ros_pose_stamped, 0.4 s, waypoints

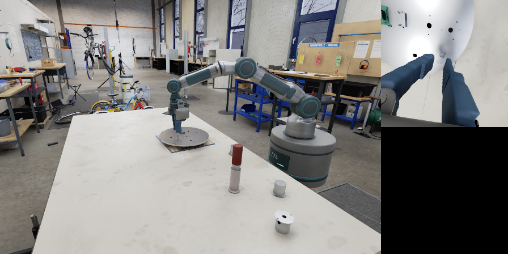R 686 -252 108, -7 5 -100, 5 100 4, 24. Base. Camera 1075 826 530, -37 -87 -33, -92 39 1
pose: {position: {x: 0.6859, y: -0.2525, z: 0.1080}, orientation: {x: -0.023, y: -0.999, z: -0.023, w: 0.034}}
gripper: {position: 0.0239}
base: {forward: 0.0000, left: 0.0000, turn_left: 0.000}

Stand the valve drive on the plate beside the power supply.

pose: {position: {x: 0.6887, y: -0.2491, z: 0.0565}, orientation: {x: -0.058, y: -0.997, z: -0.049, w: -0.005}}
base: {forward: 0.0000, left: -0.0002, turn_left: 0.000}
